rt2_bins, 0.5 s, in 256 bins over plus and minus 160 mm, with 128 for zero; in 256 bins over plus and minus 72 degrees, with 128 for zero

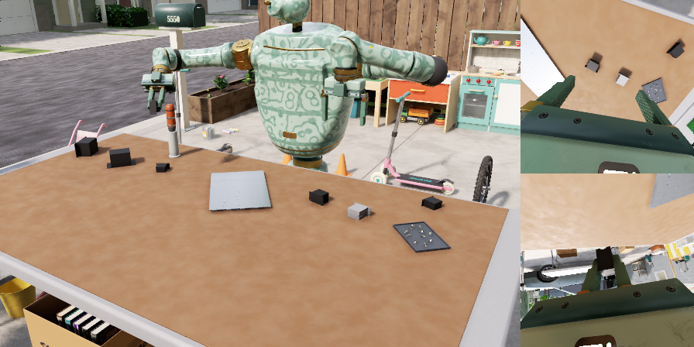R 560 -302 276, 68 34 -64, -44 90 0, 22. L 416 328 271, 0 0 -100, 0 100 0, 110. Base. Camera 1732 872 662, -78 -50 -37, -53 85 -3

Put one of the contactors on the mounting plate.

0 128 128 128 128 128 128 255 128 128 128 128 128 128 0 124 162 158
